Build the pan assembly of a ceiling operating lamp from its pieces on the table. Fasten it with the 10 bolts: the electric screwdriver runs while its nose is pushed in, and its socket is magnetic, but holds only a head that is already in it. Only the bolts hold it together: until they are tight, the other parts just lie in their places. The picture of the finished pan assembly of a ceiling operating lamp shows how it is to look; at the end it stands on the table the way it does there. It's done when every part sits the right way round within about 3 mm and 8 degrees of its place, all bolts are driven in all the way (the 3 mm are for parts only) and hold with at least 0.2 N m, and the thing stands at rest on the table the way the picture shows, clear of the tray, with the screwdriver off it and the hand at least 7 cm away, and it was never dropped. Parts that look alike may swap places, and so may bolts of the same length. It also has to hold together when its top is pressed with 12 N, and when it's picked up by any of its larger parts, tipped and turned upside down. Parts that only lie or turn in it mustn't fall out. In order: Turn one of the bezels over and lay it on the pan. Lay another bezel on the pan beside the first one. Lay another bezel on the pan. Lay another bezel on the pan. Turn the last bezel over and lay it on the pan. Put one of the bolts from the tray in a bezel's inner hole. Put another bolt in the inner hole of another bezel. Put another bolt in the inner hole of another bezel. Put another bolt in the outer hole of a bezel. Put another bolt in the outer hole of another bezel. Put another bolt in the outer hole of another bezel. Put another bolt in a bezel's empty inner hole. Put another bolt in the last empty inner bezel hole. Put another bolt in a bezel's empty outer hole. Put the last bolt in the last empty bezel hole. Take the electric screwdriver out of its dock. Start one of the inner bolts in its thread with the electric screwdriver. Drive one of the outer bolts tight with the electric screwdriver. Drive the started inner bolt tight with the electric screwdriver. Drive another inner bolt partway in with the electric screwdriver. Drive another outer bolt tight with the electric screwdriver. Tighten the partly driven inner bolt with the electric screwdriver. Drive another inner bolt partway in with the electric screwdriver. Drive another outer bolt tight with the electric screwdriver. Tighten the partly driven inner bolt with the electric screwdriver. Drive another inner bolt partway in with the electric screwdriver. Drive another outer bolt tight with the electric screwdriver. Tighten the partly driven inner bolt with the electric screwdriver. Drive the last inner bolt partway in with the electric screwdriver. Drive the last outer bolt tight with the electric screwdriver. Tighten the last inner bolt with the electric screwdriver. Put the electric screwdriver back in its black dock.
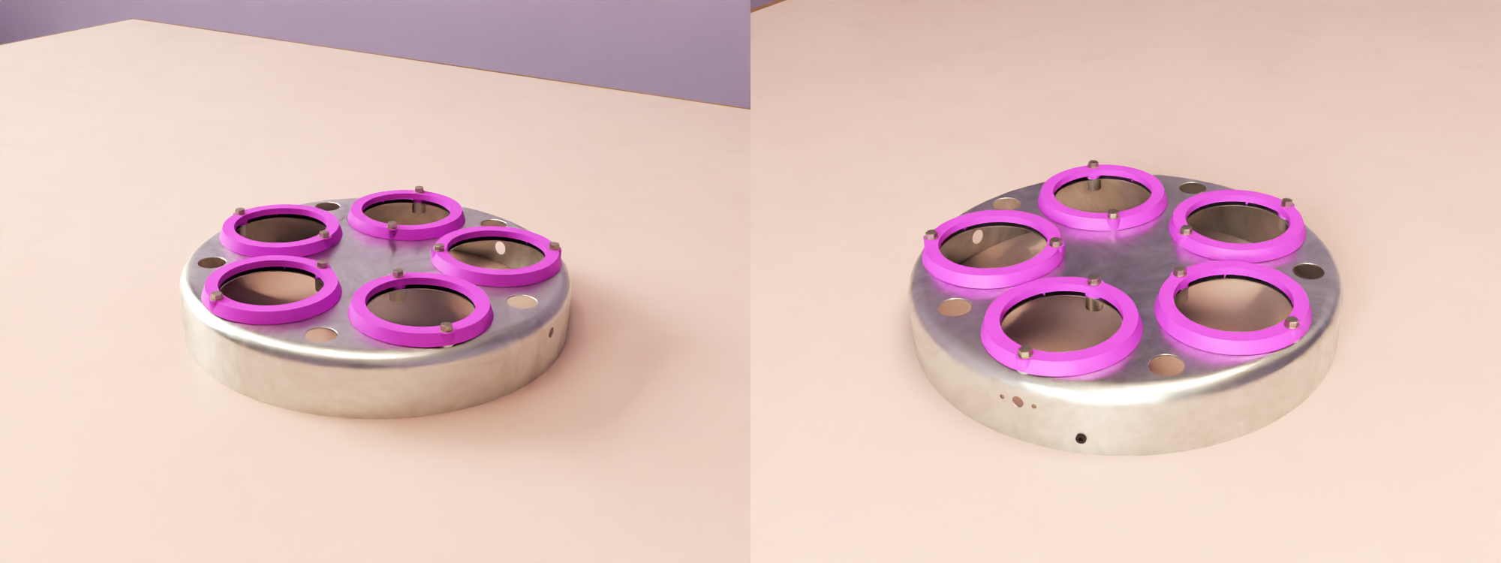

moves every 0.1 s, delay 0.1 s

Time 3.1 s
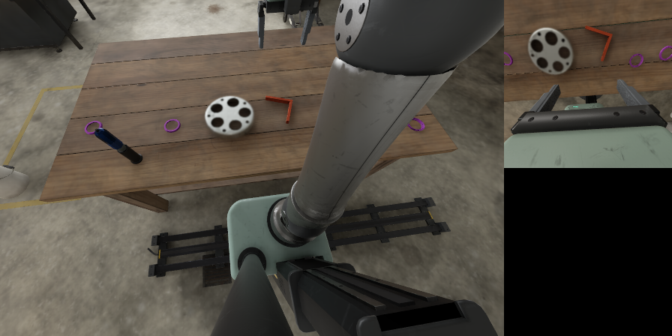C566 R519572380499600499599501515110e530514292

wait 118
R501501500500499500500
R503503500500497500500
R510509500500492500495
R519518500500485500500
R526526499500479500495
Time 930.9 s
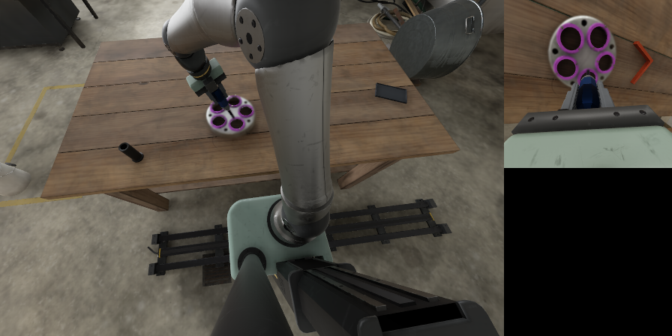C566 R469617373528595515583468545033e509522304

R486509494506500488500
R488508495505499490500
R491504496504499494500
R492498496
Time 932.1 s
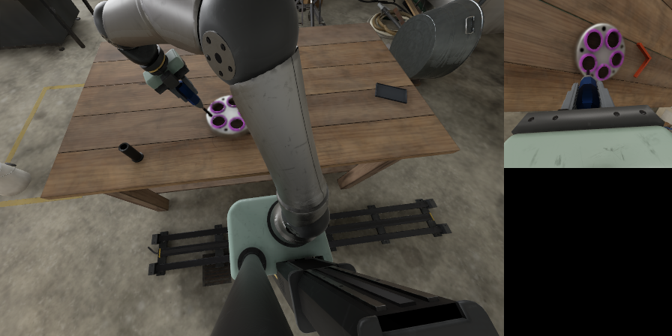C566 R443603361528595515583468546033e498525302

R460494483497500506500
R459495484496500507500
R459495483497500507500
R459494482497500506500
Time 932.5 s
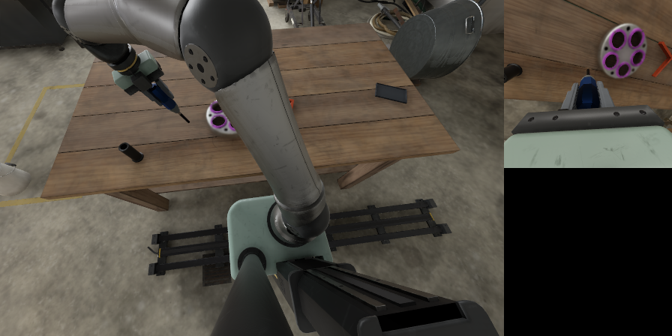C566 R427600355520598510586478547033e493527303

R459494481497500506500
R460495483497500506500
R461496484497500507500
R461497484497500507500
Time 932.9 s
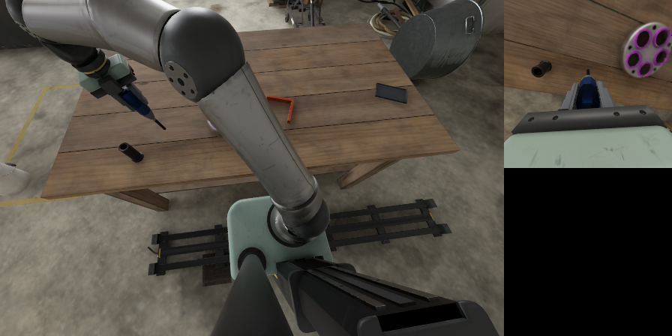C566 R409598347510599506587488548033e486532304

R462497484497500506500
R462498485497500506500
R463500485497500505500
R466502484498500503500
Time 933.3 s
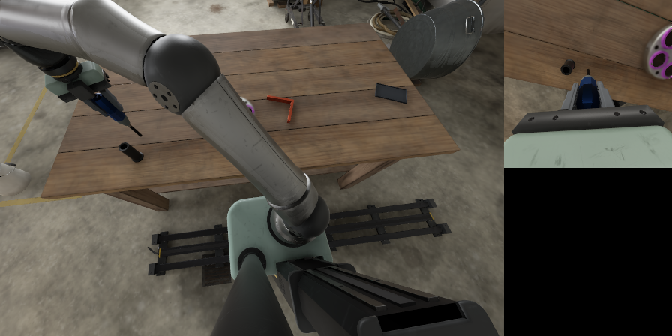C566 R392597340501600501588499548033e477539305

R470505486
R475505489
R482505492
R489504495
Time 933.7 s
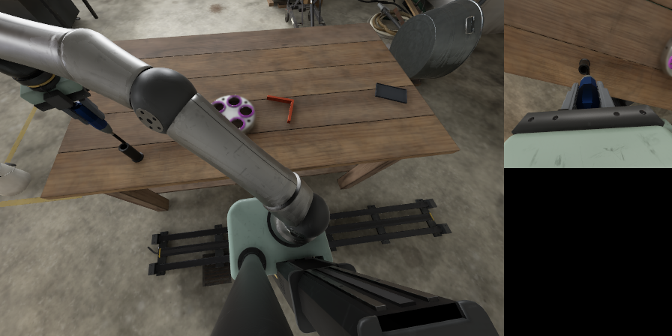C566 R379600334500600500588500548033e465551304

R496502498
R500501500
hold
hold
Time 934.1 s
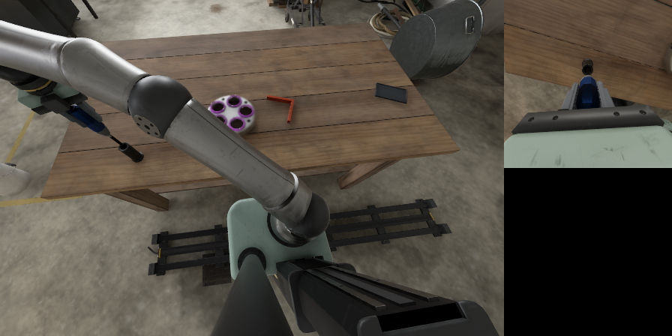C566 R378600334500600500588500548033e464552304

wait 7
R500501500
R500504499
R499508499
R499513499
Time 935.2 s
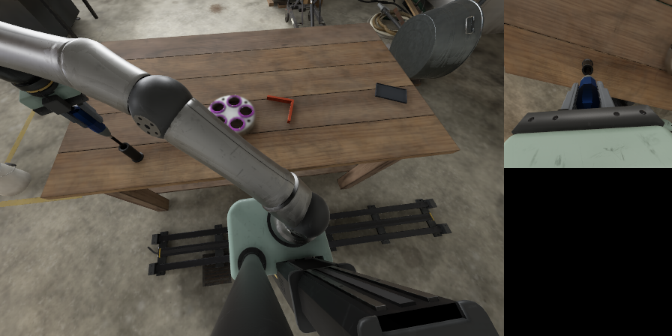C566 R378602334500600500588500548033e464552304

R499519499
R500521499
R500522499
R500521500
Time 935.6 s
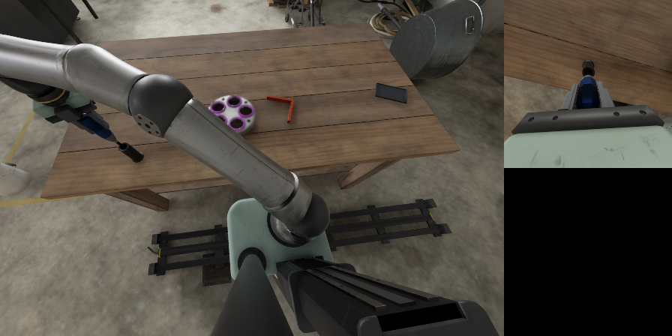C566 R377610333500600500588500548033e464552304

R501517501
R501512501
R500506500
hold
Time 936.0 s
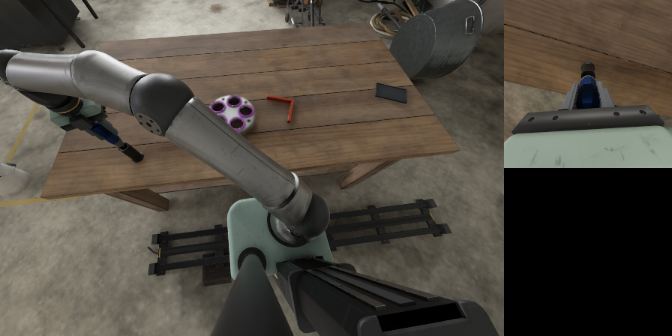C566 R377618334500600500588500548033e464553305

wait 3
R500499500
hold
hold
R500500500
R500502500
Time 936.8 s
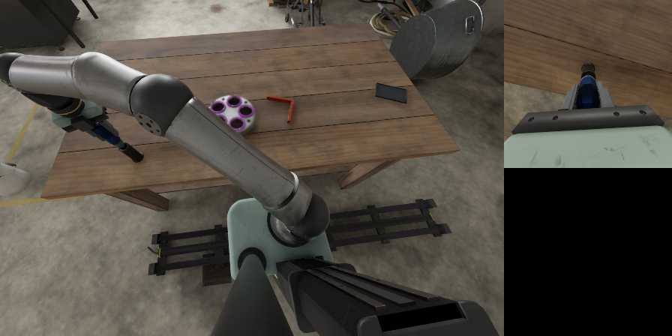C566 R377618334500600500588500548033e464553305

R501504500
R501504500
R500505499
R500506499
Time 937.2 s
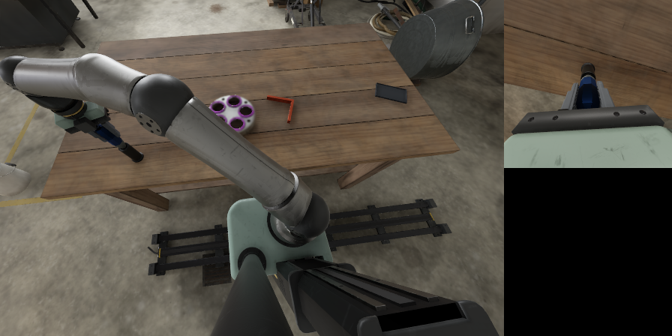C566 R377621334499600500588501548033e464553305

R500506500
R500504501
hold
hold
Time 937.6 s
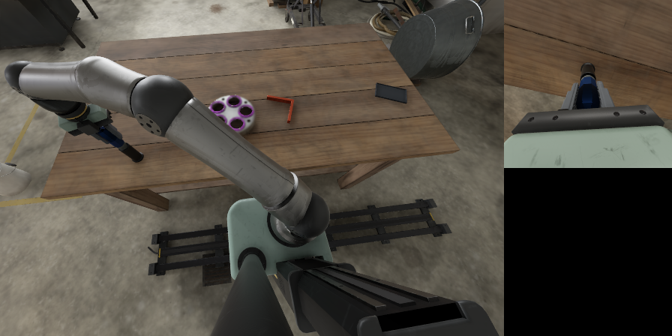C566 R377623333500600499588500548033e463553306

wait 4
R499502501501500501533
hold
hold
hold
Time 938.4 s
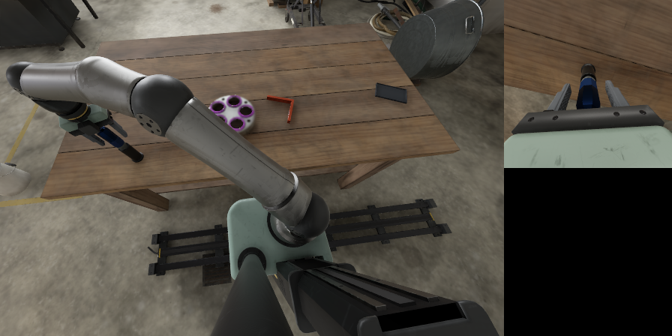C566 R377623334499600500588501548066e464553306

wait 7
R500499500
R500495500
R500488499
R501481499
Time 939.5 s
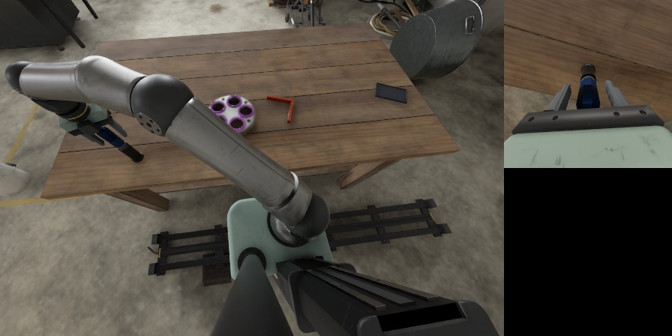C566 R377622334499600500588501548066e464553305

R501473501
R502467502
R501463501
R501463500
